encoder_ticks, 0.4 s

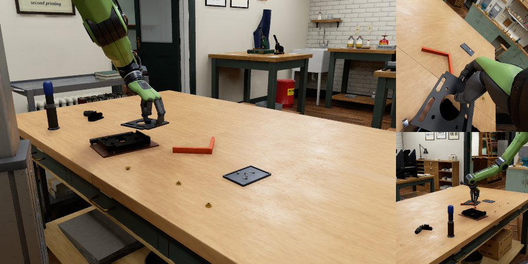R joints 17 26 52 -100 137, 348 -467 103, -1 -1 -100, -88 -47 1, 40, tips 15 20 125, 24 74 125, 7 76 125, -10 43 56. Torso joints 908. Base. Camera -714 -195 389, 88 -37 -29, -38 -92 -1
2240,2342,2641,906,3610,40,15,20,125,24,74,125,7,76,125,-10,43,56,908,0,0,2048

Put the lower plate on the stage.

2241,2341,2642,907,3609,25,18,50,116,22,60,122,5,58,118,-10,43,56,908,21,0,2038
